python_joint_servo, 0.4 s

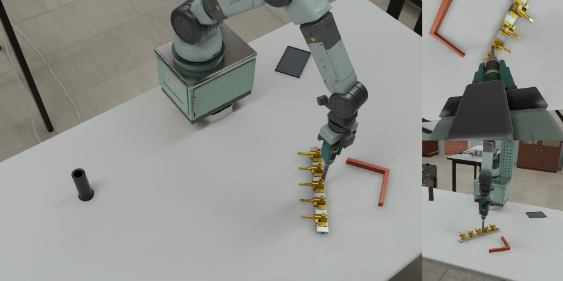R joints -15 42 -1 101 1 37 13, 484 91 170, 0 0 -100, 0 -100 0, 31. Camera 962 -648 1276, -50 35 -79, 57 82 0
arm.servo_j([-0.256, 0.730, -0.016, 1.757, 0.018, 0.654, 0.230])
arm.gripper.move(0.031)

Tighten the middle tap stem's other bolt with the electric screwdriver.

arm.servo_j([-0.255, 0.738, -0.015, 1.759, 0.019, 0.648, 0.229])
arm.gripper.move(0.022)
